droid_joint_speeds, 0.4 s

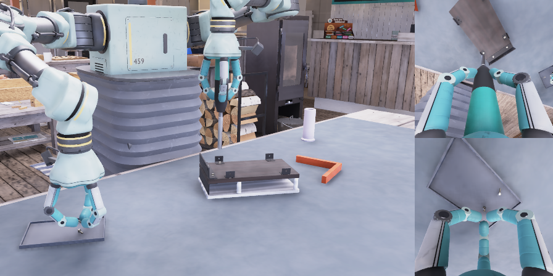R joints 96 47 -123 73 -98 75 102, 557 -403 24, 0 1 -100, 20 98 1, 10, tips 0 -13 133, 12 7 133, -11 7 132. L joints 105 12 -93 92 -111 108 14, 476 -11 225, 0 0 -100, 85 -52 0, 25, tips 0 19 146, 18 -12 146, -18 -10 145. Torso joints 304. Base. Camera 1268 -629 389, -78 57 -26, 59 81 1

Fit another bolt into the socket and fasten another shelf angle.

[-0.10, -0.04, 0.02, -0.07, 0.01, -0.07, 0.01, 0.92, 0.000, 0.000, 0.000, 0.000, 0.000, 0.000, 0.000, 0.000, 0.000, 0.00, 0.00, 0.00, 0.00, 0.00, 0.00, 0.00, 0.93, 0.000, 0.000, 0.000, 0.000, 0.000, 0.000, 0.000, 0.000, 0.000, 0.000, 0.000, 0.000, 0.000]
